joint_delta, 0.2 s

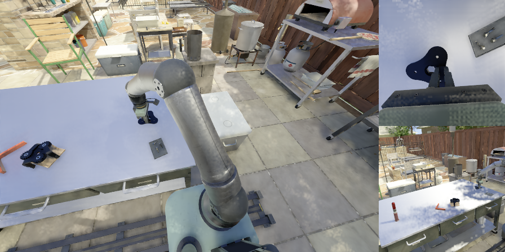R joints -23 37 7 89 -6 54 -49, 550 264 76, 0 -1 -100, -99 16 0, 11. Torso joints 406. Base. Head -13 52. Camera 6 133 651, 60 -14 -79, -23 -97 0

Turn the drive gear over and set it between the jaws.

R448493498490504516578489 B500500500
